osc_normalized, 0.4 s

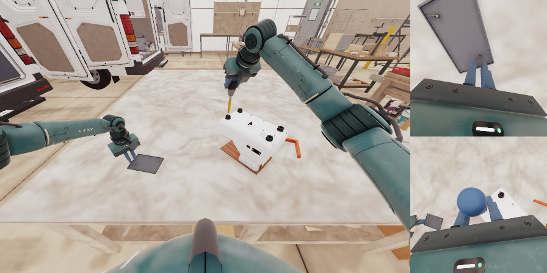R 672 -107 350, 60 16 -79, 25 -97 -1, 36. L 550 353 35, 0 0 -100, -71 70 0, 12. Base. Head 0 40. Camera 115 0 543, 77 0 -64, 0 -100 0

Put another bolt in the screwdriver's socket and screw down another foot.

[0.002, -0.003, -0.049, 0.000, 0.000, 0.000, 0.52, 0.000, 0.000, 0.000, 0.000, 0.000, 0.000, 0.79, 0.000, 0.000, 0.000, 0.000, 0.000]
